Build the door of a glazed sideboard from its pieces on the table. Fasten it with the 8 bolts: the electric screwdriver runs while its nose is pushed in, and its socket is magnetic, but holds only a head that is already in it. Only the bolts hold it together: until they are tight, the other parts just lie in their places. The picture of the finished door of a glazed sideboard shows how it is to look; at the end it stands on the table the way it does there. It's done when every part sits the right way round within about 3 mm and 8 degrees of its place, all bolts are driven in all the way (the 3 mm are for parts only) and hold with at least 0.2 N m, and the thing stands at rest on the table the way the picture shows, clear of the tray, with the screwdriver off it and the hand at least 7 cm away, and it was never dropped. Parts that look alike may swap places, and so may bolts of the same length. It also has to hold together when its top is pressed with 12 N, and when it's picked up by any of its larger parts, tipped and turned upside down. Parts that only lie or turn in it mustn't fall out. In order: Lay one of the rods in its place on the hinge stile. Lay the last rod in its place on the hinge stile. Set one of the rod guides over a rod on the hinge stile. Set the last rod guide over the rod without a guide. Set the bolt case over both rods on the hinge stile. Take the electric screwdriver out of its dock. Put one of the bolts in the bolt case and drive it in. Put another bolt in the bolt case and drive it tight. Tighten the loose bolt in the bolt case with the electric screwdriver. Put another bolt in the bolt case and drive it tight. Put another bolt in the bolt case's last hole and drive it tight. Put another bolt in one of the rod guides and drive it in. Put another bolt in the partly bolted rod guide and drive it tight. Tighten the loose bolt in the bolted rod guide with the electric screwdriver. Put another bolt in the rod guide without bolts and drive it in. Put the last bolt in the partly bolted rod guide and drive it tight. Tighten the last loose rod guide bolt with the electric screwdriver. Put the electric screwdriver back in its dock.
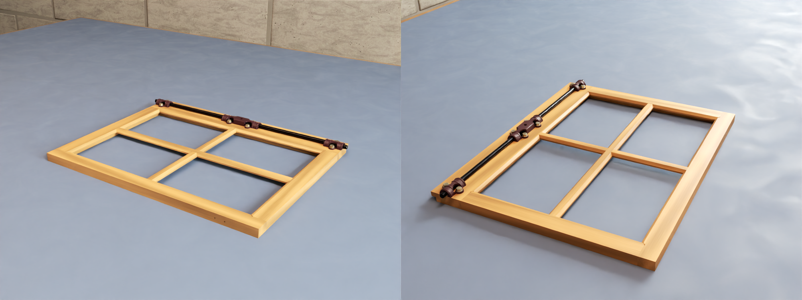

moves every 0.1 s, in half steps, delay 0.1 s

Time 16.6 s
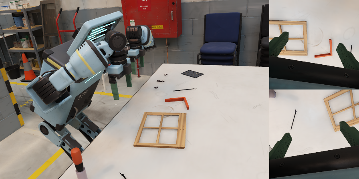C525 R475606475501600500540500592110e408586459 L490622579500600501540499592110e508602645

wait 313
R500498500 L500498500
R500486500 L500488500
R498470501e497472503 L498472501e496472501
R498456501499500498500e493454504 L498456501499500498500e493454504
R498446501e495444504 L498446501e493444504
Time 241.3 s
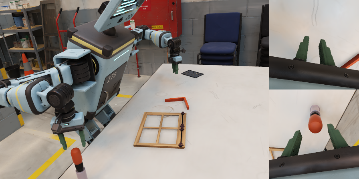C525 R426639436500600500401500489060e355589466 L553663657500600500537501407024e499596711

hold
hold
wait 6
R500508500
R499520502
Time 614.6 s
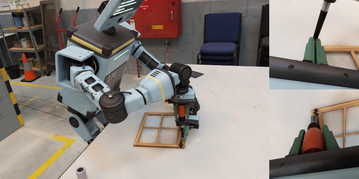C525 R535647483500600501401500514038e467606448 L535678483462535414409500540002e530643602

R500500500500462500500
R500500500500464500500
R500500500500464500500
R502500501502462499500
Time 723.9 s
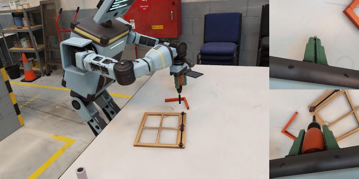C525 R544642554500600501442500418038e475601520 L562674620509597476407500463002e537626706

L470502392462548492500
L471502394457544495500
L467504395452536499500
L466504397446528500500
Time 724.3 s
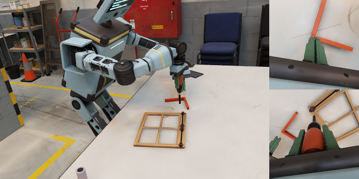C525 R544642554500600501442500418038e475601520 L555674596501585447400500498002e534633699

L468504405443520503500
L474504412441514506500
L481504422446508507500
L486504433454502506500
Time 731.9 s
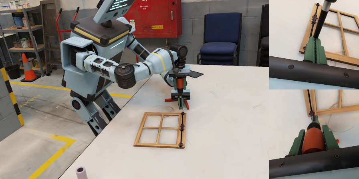C525 R545647554500600500400500504038e476605522 L545677554486534407401500515002e519651674

R498500501500462500500
R500498500500464500500
R500498500501464502500
R500498500501464502500
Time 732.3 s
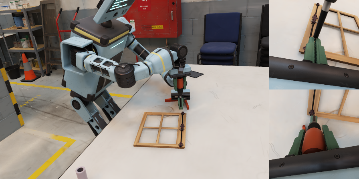C525 R545647554500600500403500476038e476604521 L545677554486534407401500515002e519651674

R500500500500462500500
R500500500500462500500
R500500500500464500500
R500498500500464500500
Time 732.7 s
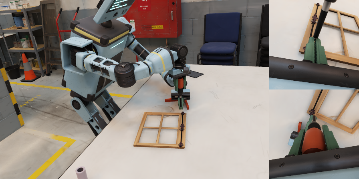C525 R545647554500600500414500449038e476604521 L545677554486534407401500515002e519651674

R500498500500464500500
R500500500500464500500
R500500500500462500500
R500498500500466500500
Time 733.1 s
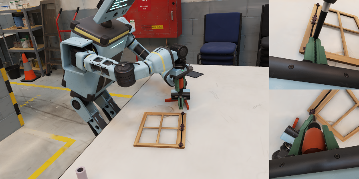C525 R545647554500600500432500427038e476603521 L545677554486534407401500515002e519651674

R501498502500480500500
hold
hold
R500498500500500500500
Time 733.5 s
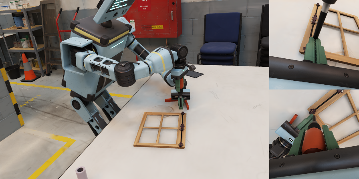C525 R545647554500600500442500419038e476603521 L545677554486534407401500515002e519651674

hold
hold
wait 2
L500500500500500500514
L500500500500500500507
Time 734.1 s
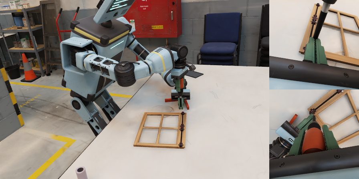C525 R545647554500600500442500419038e476603521 L545677554486534407401500515002e519651674

hold
hold
hold
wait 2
L500502506
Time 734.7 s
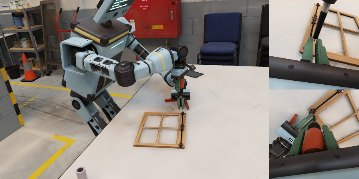C525 R545647554500600500442500419038e476603521 L545677554486534407401500515007e519651674

L500502515
L490504517510500499500
L473504514522500496500
L462504504528500495500
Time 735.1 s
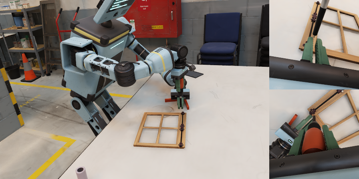C525 R545647554500600500442500419038e476603521 L543678557486539409401499515007e522649678

L460506499528500496500
R498502501 L470510496522500498500
R498508501 L481516497514500498500
R500516500 L489516499508500500500
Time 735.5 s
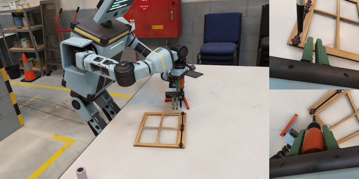C525 R545648554500600500442500419038e476603521 L536680557488555418401500515007e525645677

R501518498 L496512499
R501516498 L500508500
R501510498 L500504500
R502506499
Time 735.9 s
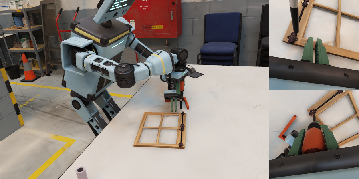C525 R545652553500600500442500419038e475605521 L535682556488557419401499515007e525646676

hold
hold
hold
hold
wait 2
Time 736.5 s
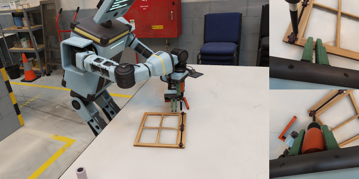C525 R545652553500600500442500419038e475605521 L535682556488557419401499515007e525646676

hold
hold
hold
hold
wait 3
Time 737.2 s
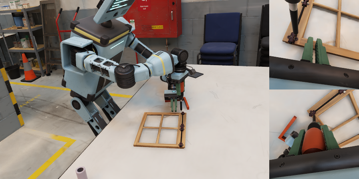C525 R545652553500600500442500419038e475605521 L535682556488557419401499515007e525646676

hold
hold
hold
hold
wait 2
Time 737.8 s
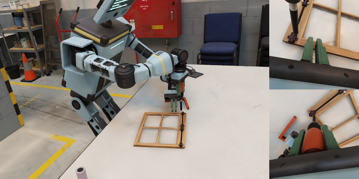C525 R545652553500600500442500419038e475605521 L535682556488557419401499515007e525646676

hold
hold
hold
hold
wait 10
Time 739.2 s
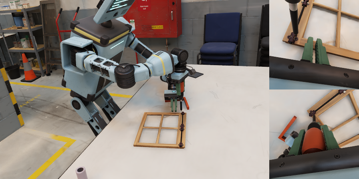C525 R545652553500600500442500419038e475605521 L535682556488557419401499515007e525646676

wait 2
R498500501
R499504502
R499508502
R501506502
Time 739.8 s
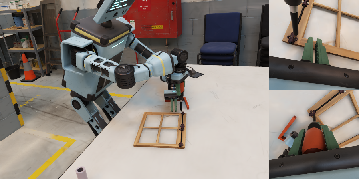C525 R545653554500600500442500419038e475606521 L535682556488557419401499515007e525646676

R501504502
R501504502
R500506500
R500504500
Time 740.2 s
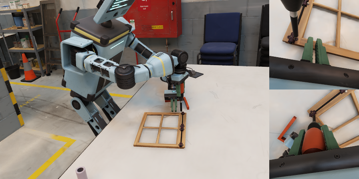C525 R545655554500600500442500419038e475607522 L535682556488557419401499515007e525646676

R498502501
R498502501
R500502500
hold
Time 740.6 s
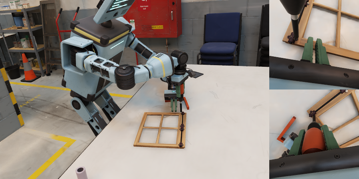C525 R545656554500600500442500419038e475607522 L535682556488557419401499515007e525646676

R501500502
R498502501
R498504501
R500502500
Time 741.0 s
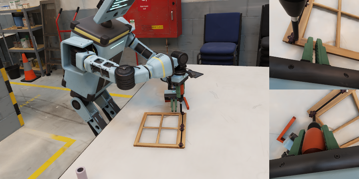C525 R545657554500600500442500419038e475608522 L535682556488557419401499515007e525646676

R500502500
R500502500
R500502500
R500498500
hold
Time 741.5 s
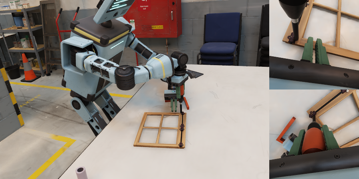C525 R545657554500600500442500419038e475608522 L535682556488557419401499515007e525646676

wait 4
L500502500
L500508500
L498512501
L498512501
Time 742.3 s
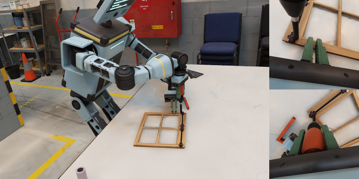C525 R545657554500600500442500419038e475608522 L535684556488557419401499515007e524646676

L500510500
L500512500
hold
hold
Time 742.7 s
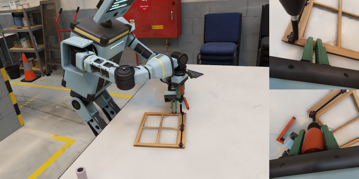C525 R545657554500600500442500419038e475608522 L535684556488556418401500515007e524646676

hold
hold
hold
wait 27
R503500497
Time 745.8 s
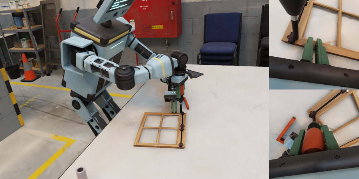C525 R545657554500600500442500419038e475608522 L535684556488556418401500515007e524646676

R505500495
R504500499
hold
R501500502
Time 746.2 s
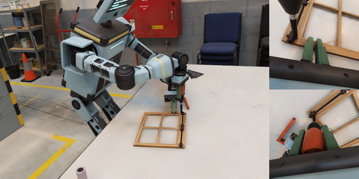C525 R546657554500600500442500419038e475608522 L535684556488556418401500515007e524646676

R498500501
hold
R498500499
hold
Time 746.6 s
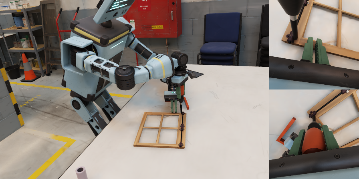C525 R545657554500600500442500419038e475608522 L535684556488556418401500515007e524646676

R499502498
hold
R501500498
hold
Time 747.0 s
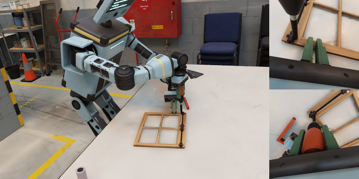C525 R545657554500600500442500419038e475608522 L535684556488556418401500515007e524646676

R500500500
R500500500
hold
hold
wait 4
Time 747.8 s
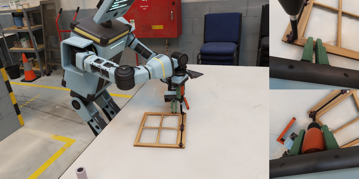C525 R545657554500600500442500419038e475608522 L535684556488556418401500515007e524646676

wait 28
R500504500
R500506500
hold
R499508498
hold
hold
R500508500
hold
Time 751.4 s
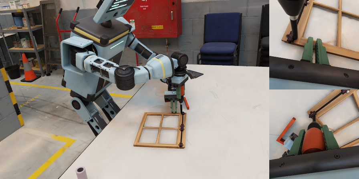C525 R545658554500600500442500419038e475608522 L535684556488556418401500515007e524646676

hold
hold
R499508498
hold
